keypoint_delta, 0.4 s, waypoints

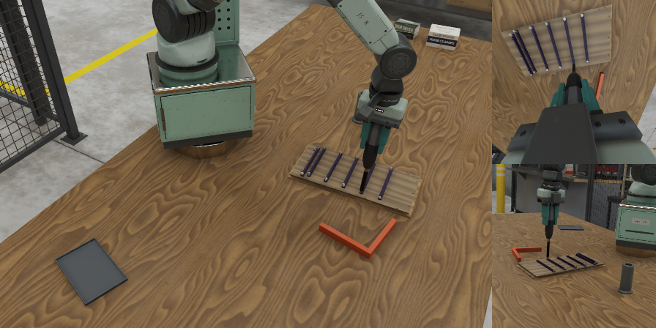R 297 638 829, 0 100 0, 89 0 -46, 30. Camera 809, 1 65 76, 100 -1 0

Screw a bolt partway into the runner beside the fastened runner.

R499492498528500490475499518
